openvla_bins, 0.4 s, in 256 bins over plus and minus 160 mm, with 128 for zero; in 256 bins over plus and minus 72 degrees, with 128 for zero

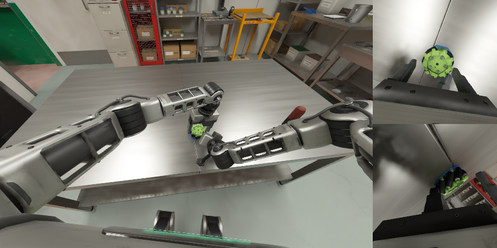R 103 57 597, -5 -22 97, -88 -44 -15, 0. L 59 28 592, -16 66 73, 95 -9 29, 89. Base. Head 5 50. Camera 514, 0 -64 -77

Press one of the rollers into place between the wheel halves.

128 128 128 128 128 128 0 130 126 131 128 127 127 204 128 128 128 128 128
